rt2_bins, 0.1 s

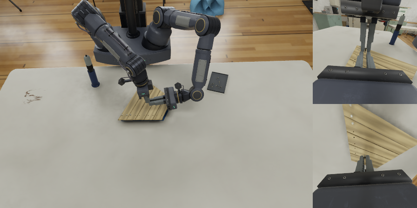R 522 101 110, -1 15 -99, -100 -9 0, 6. L 522 118 88, 8 -99 -15, -100 -8 0, 9. Base. Camera 1290 173 1011, -63 -2 -77, 1 100 -4

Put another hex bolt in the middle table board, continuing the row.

0 129 126 128 128 128 128 255 125 138 129 132 122 127 233 128 128 128
